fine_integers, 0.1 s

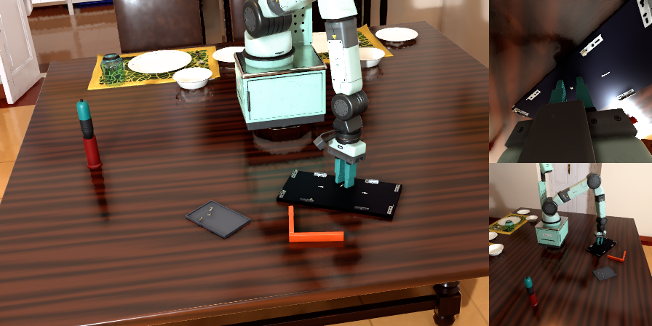R 411 98 25, 4 -6 -100, 87 49 0, 24. Camera 1885 -324 947, -87 9 -49, 14 99 -6
41060,9829,2530,15490,26626,-479,2406

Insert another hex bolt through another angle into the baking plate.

40995,9761,2795,14583,25102,-2023,2406
